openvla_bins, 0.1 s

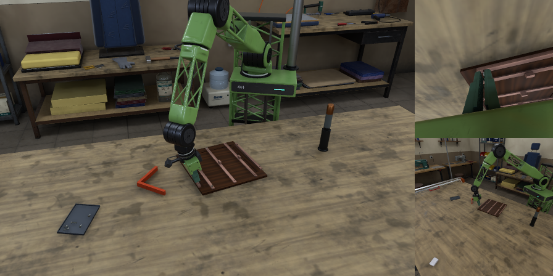R -41 173 1382, 24 78 57, -41 -46 79, 6. Base. Camera 874, -1 -87 -50

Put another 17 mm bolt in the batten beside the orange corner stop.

127 129 129 128 128 128 0 128 128 128
